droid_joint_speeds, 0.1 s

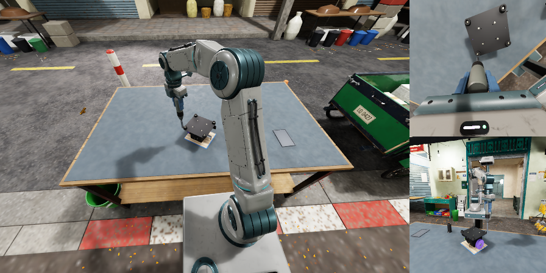R joints -7 32 24 80 -13 70 -100, 581 221 298, 0 0 -100, -74 -67 0, 36. Torso joints 513. Base. Camera -1 143 758, 62 -6 -78, -10 -99 0

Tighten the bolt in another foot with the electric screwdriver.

[0.04, 0.02, 0.00, -0.01, 0.00, 0.00, -0.04, 0.76, 0.000, 0.000, 0.000, 0.00]
